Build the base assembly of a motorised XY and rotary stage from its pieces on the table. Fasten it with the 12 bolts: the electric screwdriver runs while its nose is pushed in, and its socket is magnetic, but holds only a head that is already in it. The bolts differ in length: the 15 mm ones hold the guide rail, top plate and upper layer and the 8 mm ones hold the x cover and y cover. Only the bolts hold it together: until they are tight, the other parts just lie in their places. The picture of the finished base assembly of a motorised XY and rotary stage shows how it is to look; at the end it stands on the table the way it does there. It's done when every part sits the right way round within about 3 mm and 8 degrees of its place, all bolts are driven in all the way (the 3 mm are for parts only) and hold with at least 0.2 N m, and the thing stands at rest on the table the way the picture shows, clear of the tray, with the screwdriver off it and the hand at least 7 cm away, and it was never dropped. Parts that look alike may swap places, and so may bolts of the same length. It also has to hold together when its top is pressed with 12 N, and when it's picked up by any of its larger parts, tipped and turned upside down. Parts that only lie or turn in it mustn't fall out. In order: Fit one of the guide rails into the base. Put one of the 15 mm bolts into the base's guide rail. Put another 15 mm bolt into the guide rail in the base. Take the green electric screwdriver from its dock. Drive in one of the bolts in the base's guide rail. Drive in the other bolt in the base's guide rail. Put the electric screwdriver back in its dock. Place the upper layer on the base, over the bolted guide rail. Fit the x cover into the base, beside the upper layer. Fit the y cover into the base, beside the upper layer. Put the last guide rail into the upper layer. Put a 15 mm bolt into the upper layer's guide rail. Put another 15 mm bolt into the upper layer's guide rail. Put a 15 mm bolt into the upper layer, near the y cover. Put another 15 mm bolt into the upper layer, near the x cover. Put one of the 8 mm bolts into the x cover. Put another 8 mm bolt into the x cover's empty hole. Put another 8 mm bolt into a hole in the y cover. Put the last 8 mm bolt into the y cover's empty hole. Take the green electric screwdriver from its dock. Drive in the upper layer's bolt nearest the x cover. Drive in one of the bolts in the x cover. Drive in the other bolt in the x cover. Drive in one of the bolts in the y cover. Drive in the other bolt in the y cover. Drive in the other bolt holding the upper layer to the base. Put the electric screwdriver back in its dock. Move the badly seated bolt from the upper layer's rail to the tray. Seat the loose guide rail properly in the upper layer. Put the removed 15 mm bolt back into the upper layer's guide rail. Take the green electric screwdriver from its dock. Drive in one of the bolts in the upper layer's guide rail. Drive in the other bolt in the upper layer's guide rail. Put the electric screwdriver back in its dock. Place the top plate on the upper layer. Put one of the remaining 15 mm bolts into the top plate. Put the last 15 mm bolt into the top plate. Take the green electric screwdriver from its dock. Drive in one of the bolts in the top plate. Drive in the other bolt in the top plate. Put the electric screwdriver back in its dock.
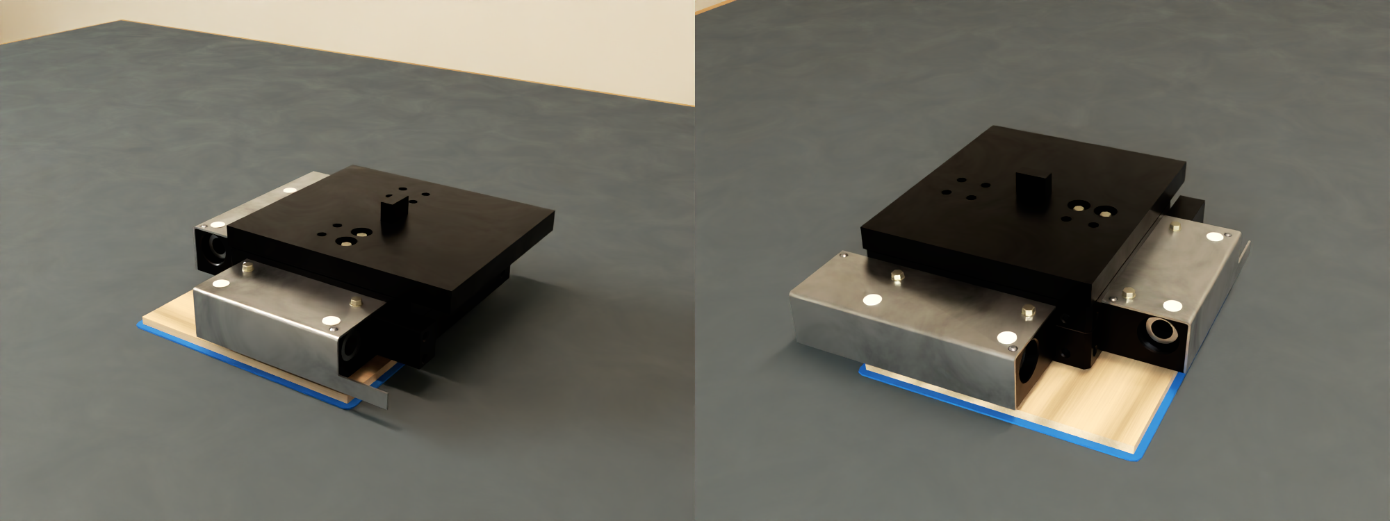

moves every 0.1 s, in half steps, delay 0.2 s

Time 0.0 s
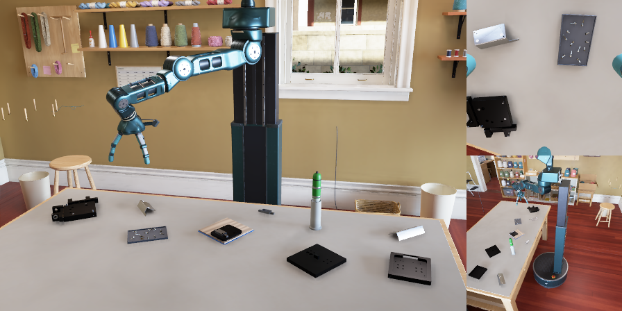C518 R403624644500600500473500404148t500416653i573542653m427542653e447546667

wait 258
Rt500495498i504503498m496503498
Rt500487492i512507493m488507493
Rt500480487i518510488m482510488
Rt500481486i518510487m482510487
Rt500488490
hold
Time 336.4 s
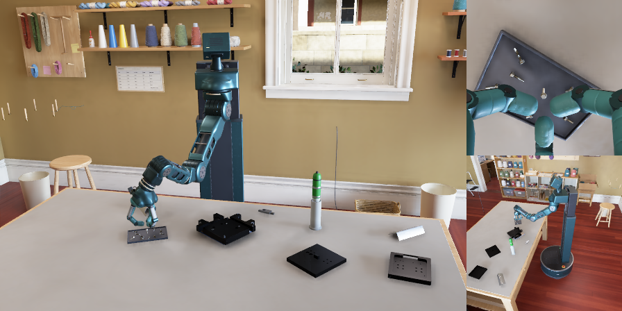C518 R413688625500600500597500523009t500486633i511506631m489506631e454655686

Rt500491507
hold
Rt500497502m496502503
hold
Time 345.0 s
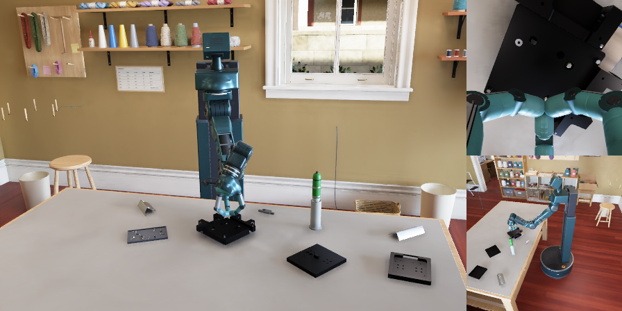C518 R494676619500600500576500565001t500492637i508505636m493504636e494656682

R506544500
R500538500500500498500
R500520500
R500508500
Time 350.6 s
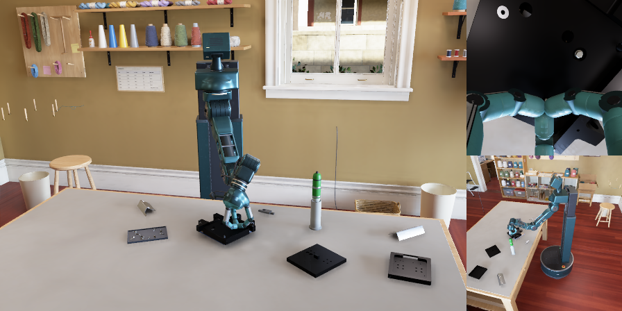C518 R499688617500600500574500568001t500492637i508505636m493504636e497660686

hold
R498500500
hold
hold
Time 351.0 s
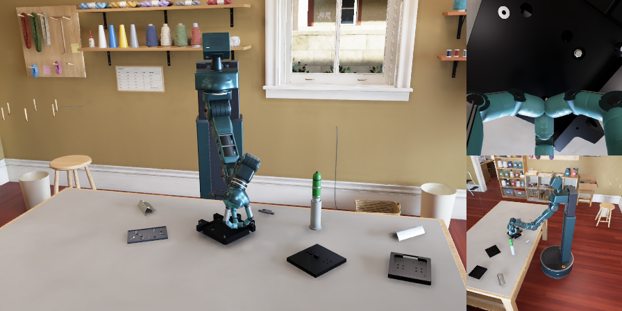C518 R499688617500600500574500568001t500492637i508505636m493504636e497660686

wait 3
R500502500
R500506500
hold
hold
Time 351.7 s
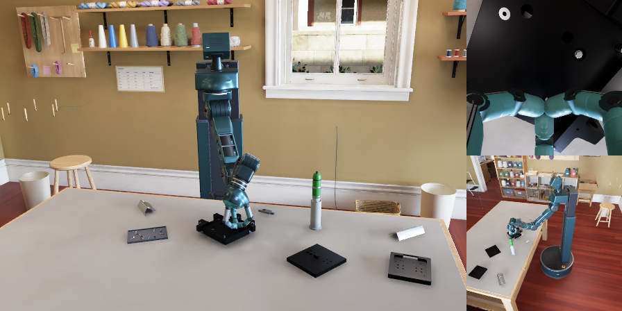C518 R499688617500600500574500568001t500492637i508505636m493504636e497660686

R500500500
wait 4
R500496500
R500490500
R500484500
R500482500
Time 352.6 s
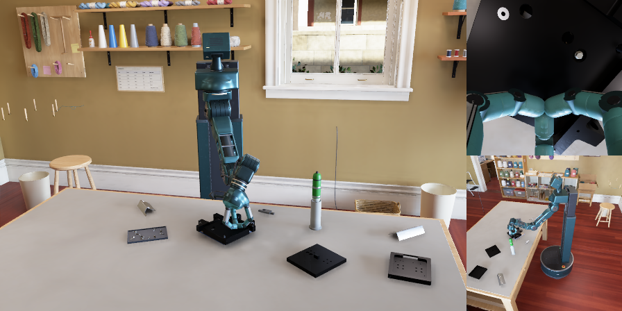C518 R499688617500600500574500568001t500492637i508505636m493504636e497660686

R500486500
R500492500
hold
hold
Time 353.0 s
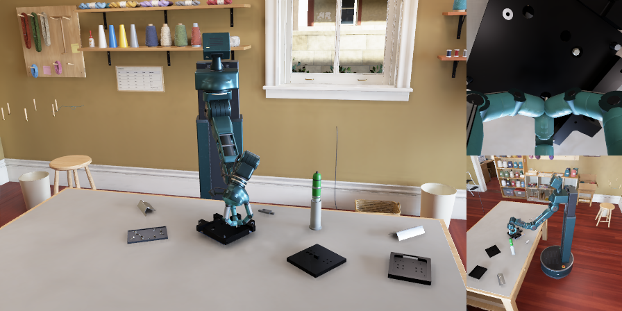C518 R499685617500600500574500568001t500492637i508505636m493504636e497659685

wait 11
R500504502
R500508502
R500512502
R500514502
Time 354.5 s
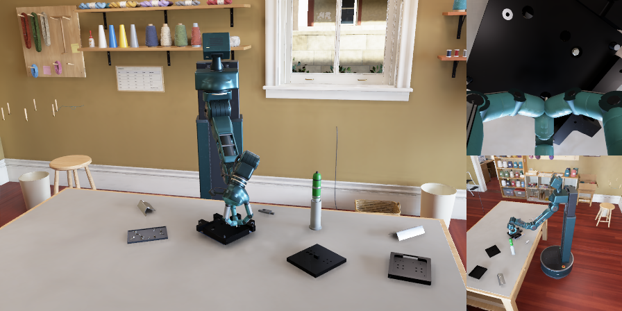C518 R499685617500600500574500568001t500492637i508505636m493504636e497659685

R500512502
R500506502
hold
hold
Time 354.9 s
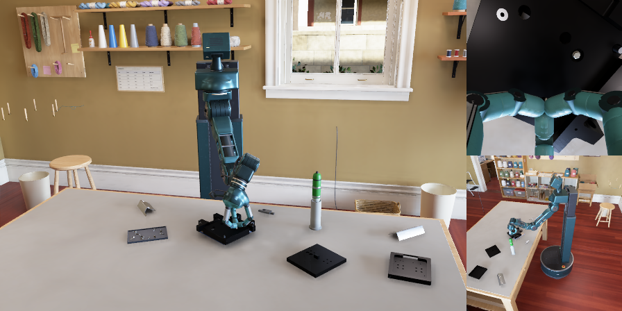C518 R499688618500600500574500568001t500492637i508505636m493504636e497660686

hold
hold
R500498498
hold
R500498498
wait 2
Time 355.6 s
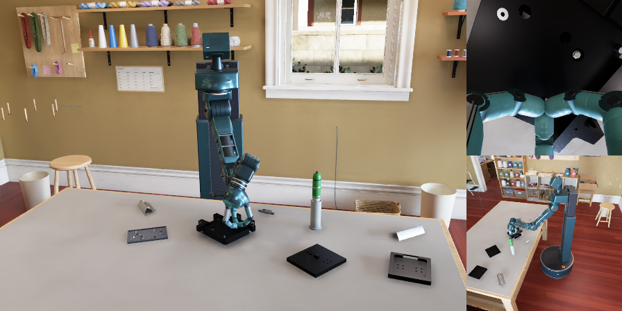C518 R499688618500600500574500568001t500492637i508505636m493504636e497660686

hold
hold
R500502500
R500506500
R500508500
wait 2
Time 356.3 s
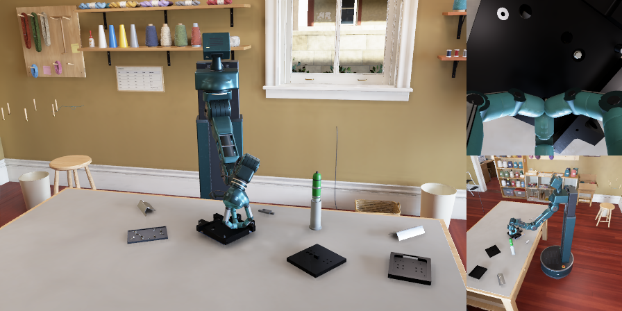C518 R499688618500600500574500568001t500492637i508505636m493504636e497660686

hold
hold
hold
Ri499499499
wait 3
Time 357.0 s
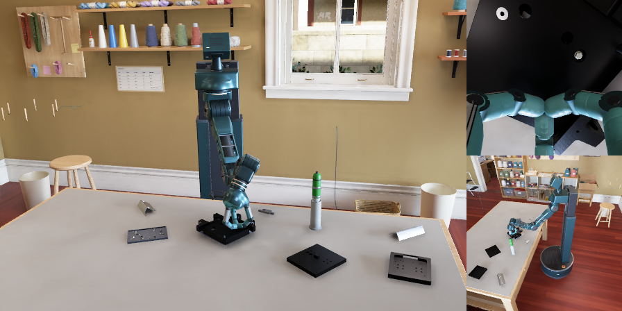C518 R499688617500600500574500568001t500492637i508505636m493504636e497660686

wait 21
R500498500
R500496500
R500492500
R500488500
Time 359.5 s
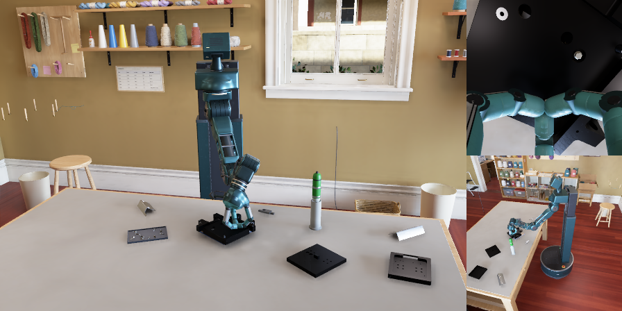C518 R499688618500600500574500568001t500492637i508505636m493504636e497660686

R500488500
R500488500
R500492500
R500494500
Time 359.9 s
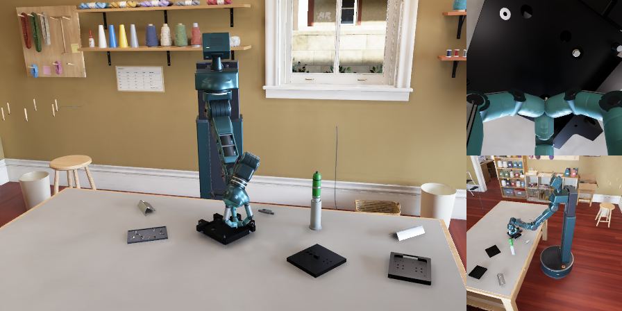C518 R499686617500600500574500568001t500492637i508505636m493504636e497659686

hold
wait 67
R500502500
R500508500
R500512500
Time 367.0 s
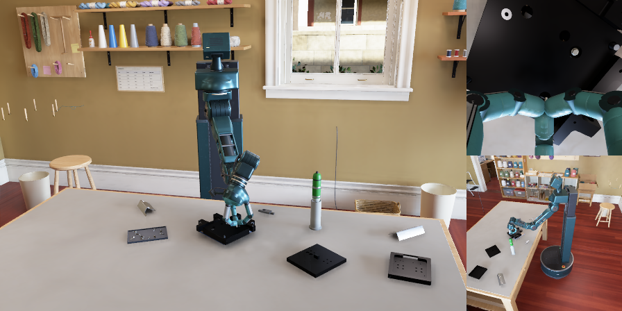C518 R499685617500600500574500568001t500492637i508505636m493504636e497659685

R500514498
R500512498
hold
hold
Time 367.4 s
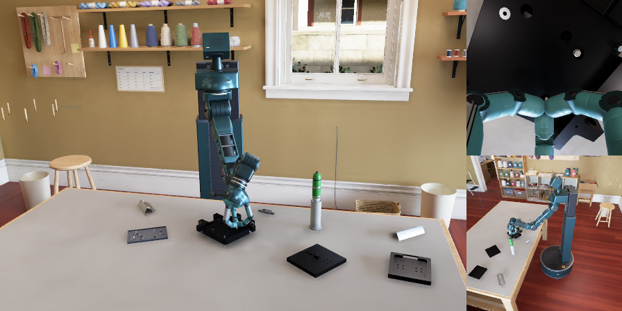C518 R499687617500600500574500568001t500492637i508505636m493504636e497659686

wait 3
R500498500
hold
hold
R500498500
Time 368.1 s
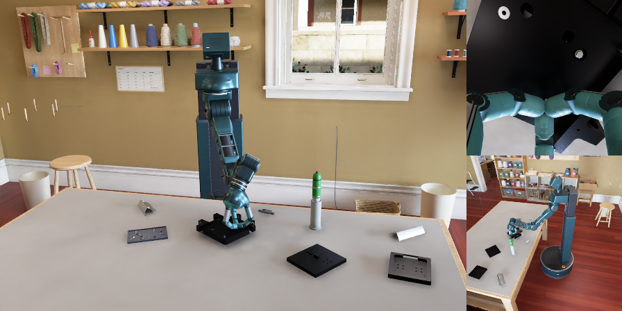C518 R499688617500600500574500568001t500492637i508505636m493504636e497660686

hold
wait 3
R500504500
R500508500
hold
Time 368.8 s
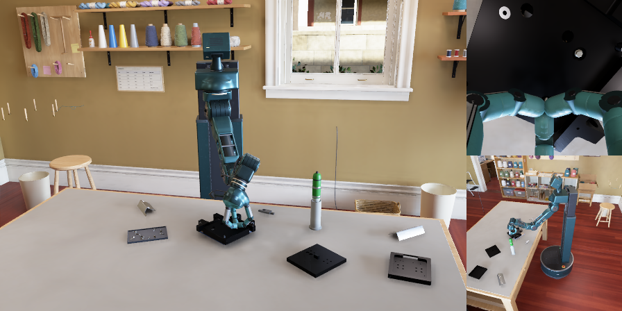C518 R499688617500600500574500568001t500492637i508505636m493504636e497660686

hold
R500500500
hold
hold
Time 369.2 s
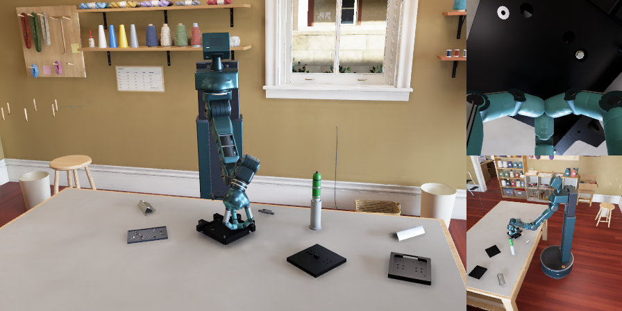C518 R499689617500600500574500568001t500492637i508505636m493504636e497660686

hold
hold
R500498500
R500494500
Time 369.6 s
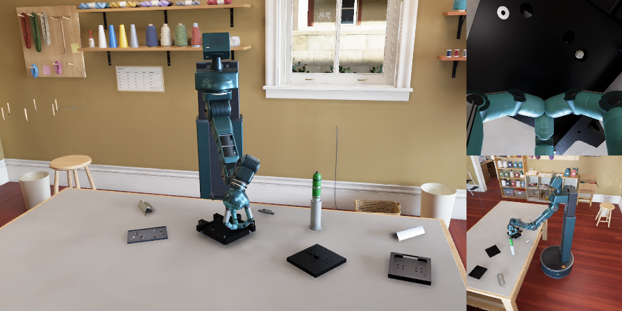C518 R499689617500600500574500568001t500492637i508505636m493504636e497660686

R500492500
hold
R500500502
R500500504
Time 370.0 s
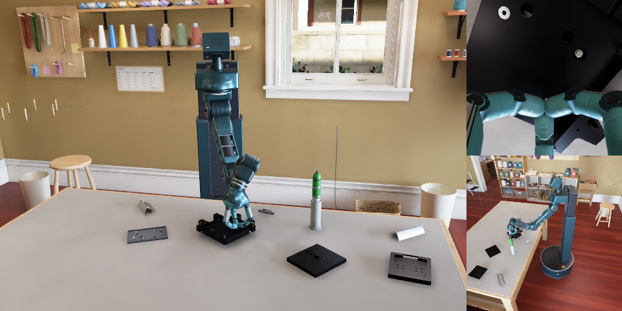C518 R499688617500600500574500568001t500492637i508505636m493504636e497660686

hold
hold
hold
hold
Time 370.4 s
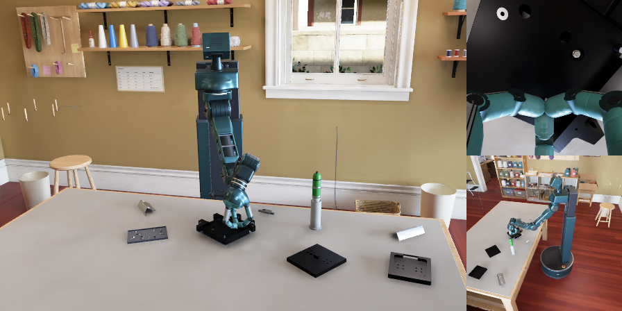C518 R499688618500600500574500568001t500492637i508505636m493504636e497660686

hold
R500502500
R500506500
R500508500
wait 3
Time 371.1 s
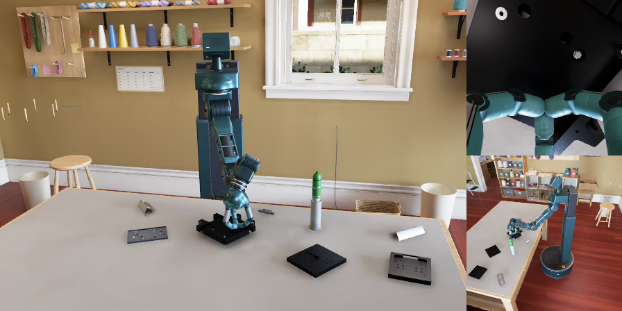C518 R499688618500600500574500568001t500492637i508505635m493504636e497660686

hold
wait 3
R500496500
R500490500
R500484500
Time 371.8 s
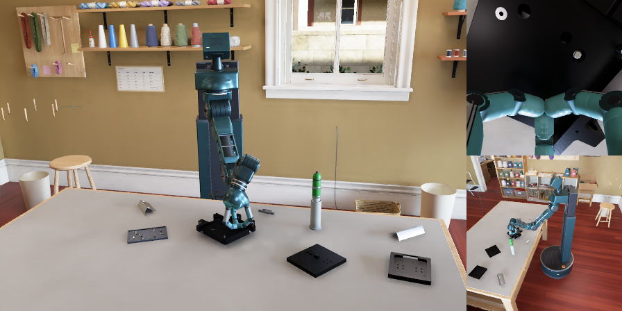C518 R499688618500600500574500568001t500492637i508505635m493504636e497660686

R500484500
R500488500
R500496500
hold
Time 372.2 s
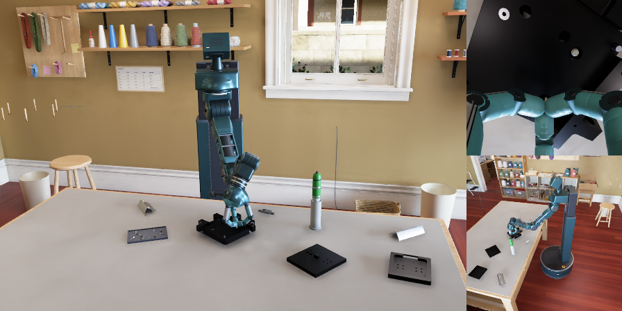C518 R499686618500600500574500568001t500492637i508505636m493504636e497659686

hold
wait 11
R500502500
R500506498
R498510498
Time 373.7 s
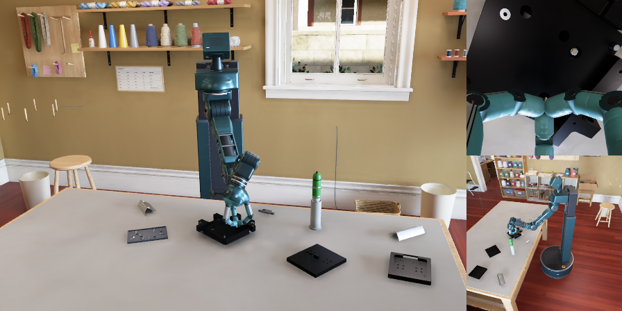C518 R499686618500600500574500568001t500492637i508505636m493504636e497659685

R498512498
R498510500
R500506500
hold
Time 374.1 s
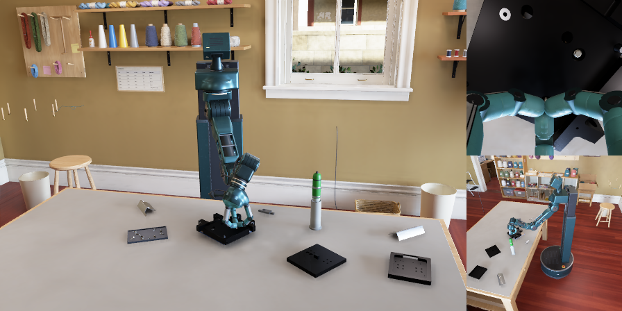C518 R499688617500600500574500568001t500492637i508505636m493504636e497660686

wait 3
R500502500
R500504500
hold
hold
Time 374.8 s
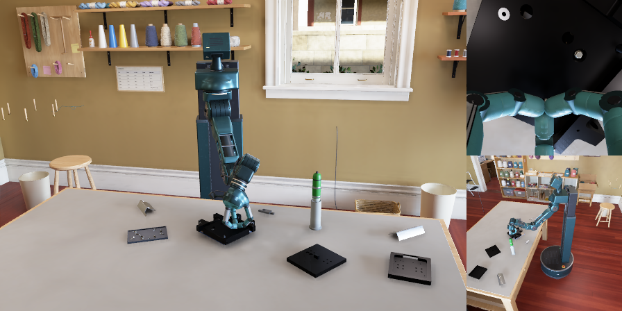C518 R499688617500600500574500568001t500492637i508505636m493504636e497660686

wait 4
R500502500
R500504500
hold
hold
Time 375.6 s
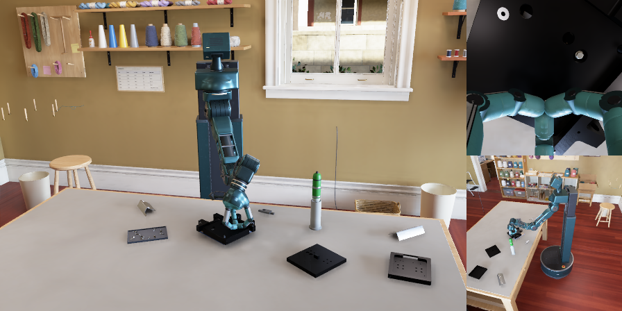C518 R499689617500600500574500568001t500492637i508505636m493504636e497660686

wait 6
R500500502
hold
R500500502
Ri499500500m501500500
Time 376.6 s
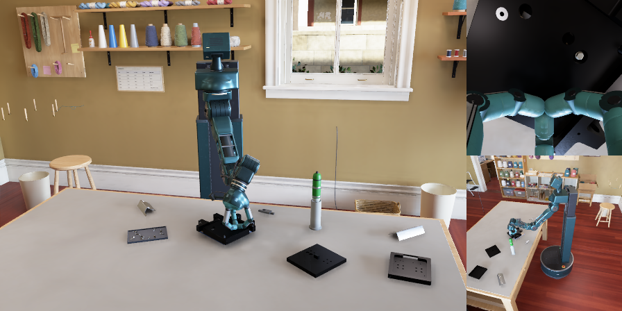C518 R499689617500600500574500568001t500492637i508505636m493504636e497660686

Ri501500500m499500500
Rt500499500m499501500
Rt500498500i502501500m498501500
hold
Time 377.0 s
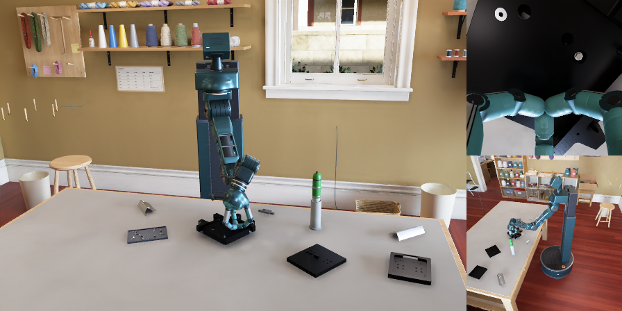C518 R499689618500600500574500568001t500492637i509505636m492505636e497660687

Rt500498500i501500500
hold
R500500498
R502500500
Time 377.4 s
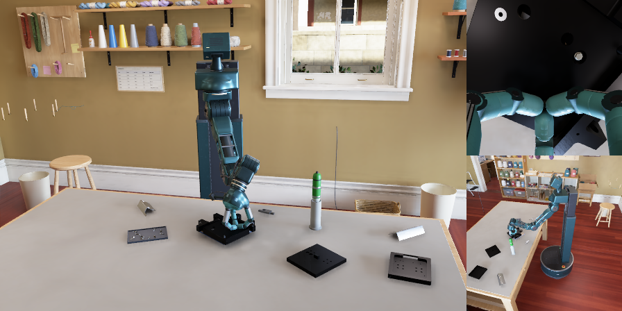C518 R499689618500600500574500568005t500489637i510506636m491505636e497660687

hold
R500500504
hold
R498500500
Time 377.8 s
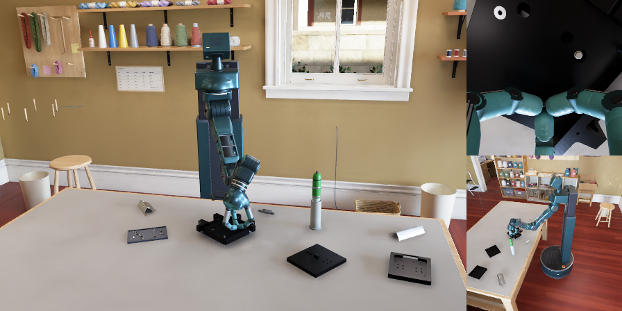C518 R499689618500600500574500568006t500489637i510506636m491505636e497660687

Rt500498499i501501500m498501500
Ri502501500
Rt500498500
hold
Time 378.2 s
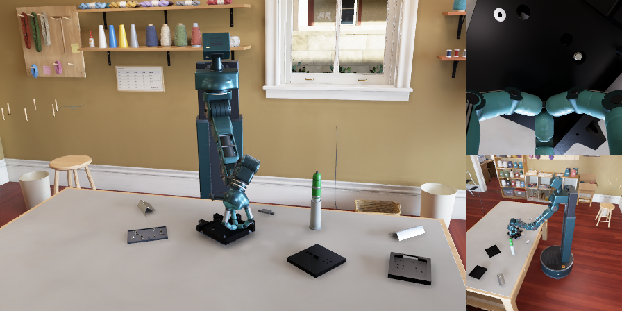C518 R499689618500600500574500568007t500488636i510506636m490506636e497661687

Rm499501500
R502498500t500499500
R502494500t500498500i501501500m498501500
R500490500t500498500i502501500m498501500
R498488500
R498486500t500497500i503502500m497502500
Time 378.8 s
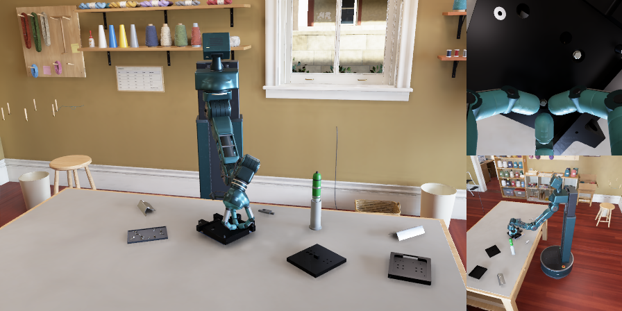C518 R499689618500600500574500568012t500485636i512507636m487507636e497660687

R500486500
hold
hold
hold
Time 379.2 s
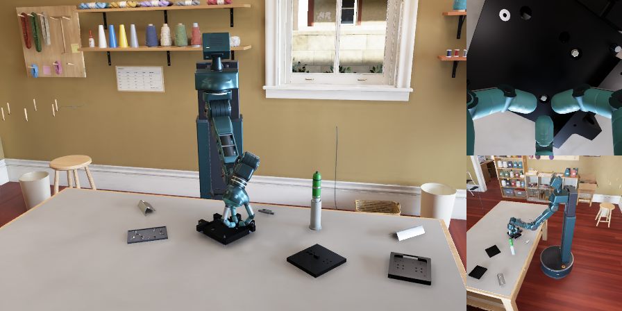C518 R499686618500600500574500568018t500482636i515509636m485509636e497659686

R500500500
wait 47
R500496500
R500482500
R500466502
R500462502
R500466500
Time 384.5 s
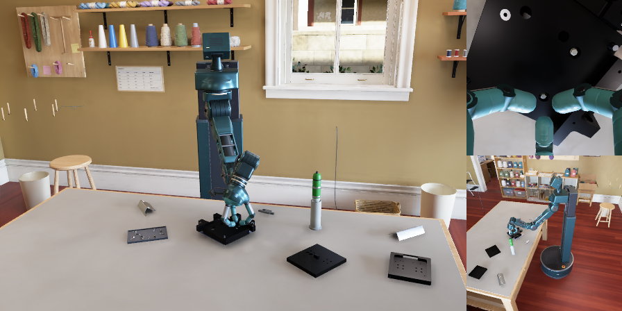C518 R499685618500600500574500568019t500482637i516509636m484509636e497659685

R500480500
R500492500
hold
hold
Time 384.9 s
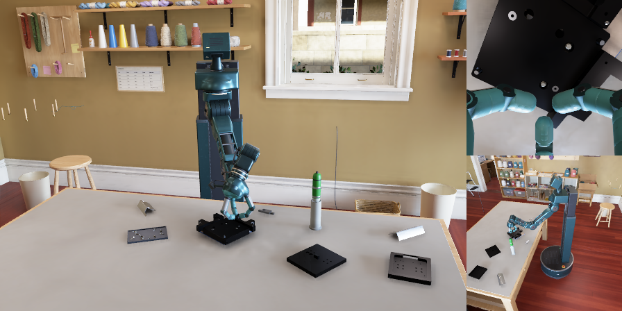C518 R499678618500600500574500568019t500482637i516509636m484509636e498656683

hold
Rt500498502i502501502m498501502
Rt500486511i513507511m488507511
Rt500466517i533519518m467519518
Rt500447514i546527515m454526515
Rt500454505i543525505m457525505
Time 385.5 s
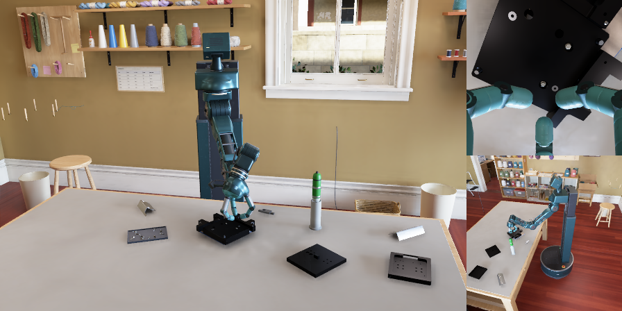C518 R499678618500600500574500568036t500473644i523513644m477513644e498656683

Rt500471499i528516498m472516498
Rt500485498
Rt500493498
Rt500497499
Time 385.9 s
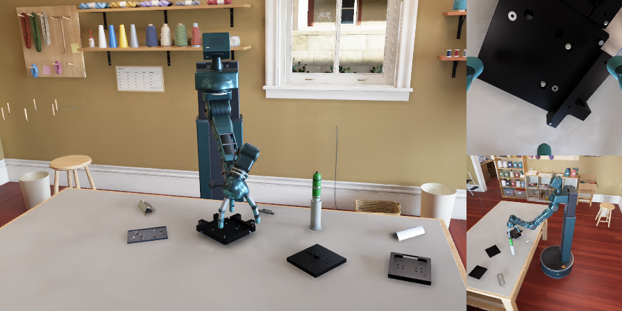C518 R499678618500600500574500568145t500421654i571541654m429541654e498656683

hold
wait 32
Rt500503500i499499500m501499500
R510488505t500506500i496498500m504497500
R521470511500498500500t500507500i495497500m506497500
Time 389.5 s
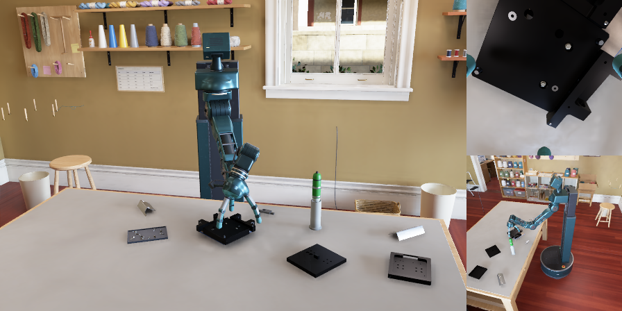C518 R499678618500600500574500568148t500416652i573542653m427542653e498656683

R539448515498496502500t500506500i491495499m508495499
R549432513496494502500t500504500i496498499m503498499
R558418506490492503500t500508500i494496500m506497500
R556412496486490503500t500508500i495497500m505497500
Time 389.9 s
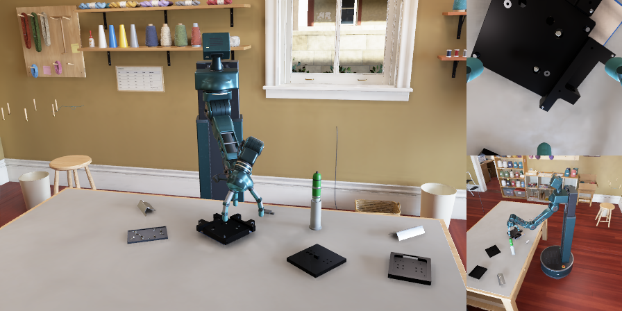C518 R504671620500600499572501569133t500424653i565537653m435537653e500654682

R559410494484488505500t500508500i490494500m510495500
R559408494484488505500t500506500i490494500m510494500
R562410500486488503500t500506500i490494500m510494500
R568412502488488503500t500506500i495497500m509495500
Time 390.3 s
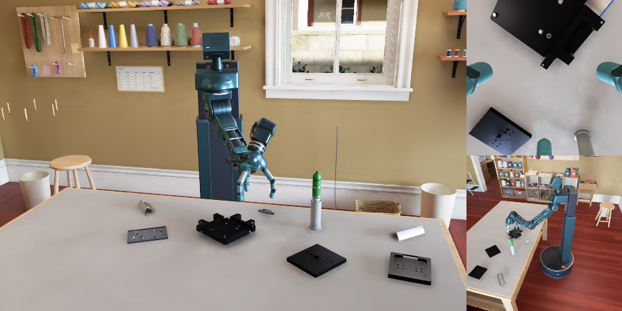C518 R516653619497599489567510574115t500434653i557533653m443533653e510646680

R576422509492488501500t500506500i493496500m510494500
R583432511496486502500t500507500m505497500
R589448516500484500500t500508500i491495500m504498500
R595462520504482498500t500508500i496498500m504498500
